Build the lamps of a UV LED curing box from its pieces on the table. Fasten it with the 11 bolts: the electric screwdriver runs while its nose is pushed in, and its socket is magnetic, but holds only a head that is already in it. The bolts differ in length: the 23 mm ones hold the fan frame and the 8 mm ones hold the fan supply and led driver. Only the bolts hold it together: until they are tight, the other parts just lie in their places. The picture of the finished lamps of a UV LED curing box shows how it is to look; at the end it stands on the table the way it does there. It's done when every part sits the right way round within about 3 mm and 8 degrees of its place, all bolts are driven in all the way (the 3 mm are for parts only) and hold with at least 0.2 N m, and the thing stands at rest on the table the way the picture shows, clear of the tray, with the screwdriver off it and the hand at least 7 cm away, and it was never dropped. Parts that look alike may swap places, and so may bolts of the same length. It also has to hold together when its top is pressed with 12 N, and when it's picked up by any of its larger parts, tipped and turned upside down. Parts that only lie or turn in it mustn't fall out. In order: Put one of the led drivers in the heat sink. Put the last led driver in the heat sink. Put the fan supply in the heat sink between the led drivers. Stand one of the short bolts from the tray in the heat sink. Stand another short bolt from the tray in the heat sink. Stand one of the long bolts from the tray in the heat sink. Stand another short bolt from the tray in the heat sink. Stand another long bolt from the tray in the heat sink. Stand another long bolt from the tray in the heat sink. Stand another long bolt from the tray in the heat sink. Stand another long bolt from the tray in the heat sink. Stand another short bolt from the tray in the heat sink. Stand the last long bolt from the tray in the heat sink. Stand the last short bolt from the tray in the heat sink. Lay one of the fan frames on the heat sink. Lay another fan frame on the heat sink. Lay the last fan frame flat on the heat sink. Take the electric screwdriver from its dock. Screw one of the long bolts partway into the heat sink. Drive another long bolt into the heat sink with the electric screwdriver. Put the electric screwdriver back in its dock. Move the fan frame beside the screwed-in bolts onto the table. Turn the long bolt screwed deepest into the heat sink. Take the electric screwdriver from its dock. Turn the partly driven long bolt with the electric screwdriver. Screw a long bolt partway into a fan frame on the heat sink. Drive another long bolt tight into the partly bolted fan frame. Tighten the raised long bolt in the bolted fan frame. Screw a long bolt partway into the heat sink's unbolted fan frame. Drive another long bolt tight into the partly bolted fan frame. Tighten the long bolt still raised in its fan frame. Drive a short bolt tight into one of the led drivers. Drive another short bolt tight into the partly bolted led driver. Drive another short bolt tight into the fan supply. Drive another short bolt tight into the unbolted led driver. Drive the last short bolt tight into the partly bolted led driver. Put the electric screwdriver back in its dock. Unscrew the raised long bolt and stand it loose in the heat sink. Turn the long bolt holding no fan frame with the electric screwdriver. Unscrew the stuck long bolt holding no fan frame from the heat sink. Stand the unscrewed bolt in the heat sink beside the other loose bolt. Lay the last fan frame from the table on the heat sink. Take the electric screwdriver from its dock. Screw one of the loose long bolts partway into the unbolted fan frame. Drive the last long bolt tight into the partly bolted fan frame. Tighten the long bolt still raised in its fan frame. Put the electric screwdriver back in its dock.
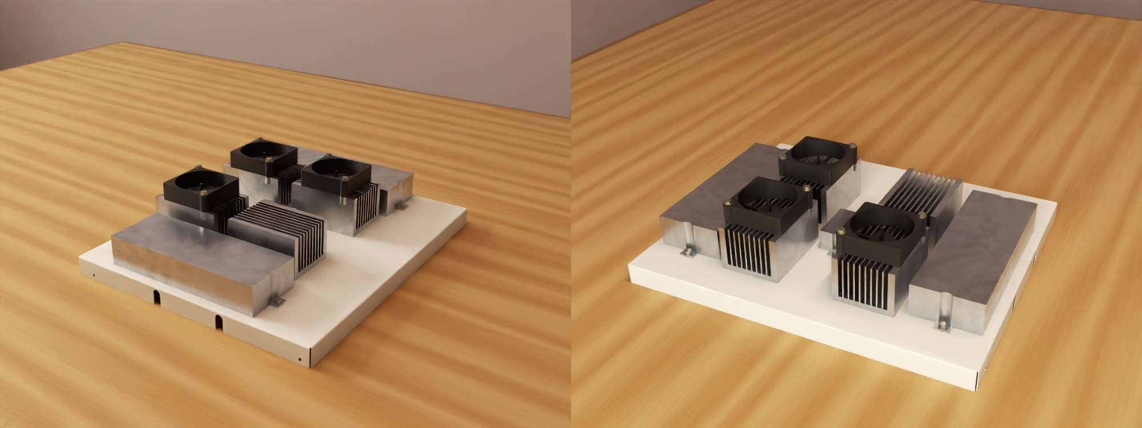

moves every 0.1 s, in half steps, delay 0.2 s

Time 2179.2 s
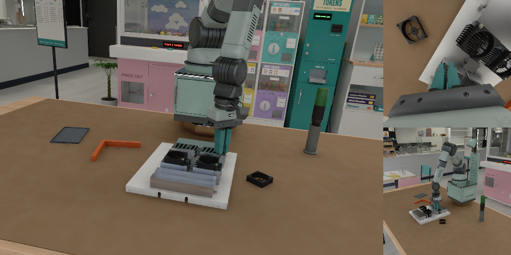C519 R526588457500600499411500455010e541454487

hold
hold
hold
hold
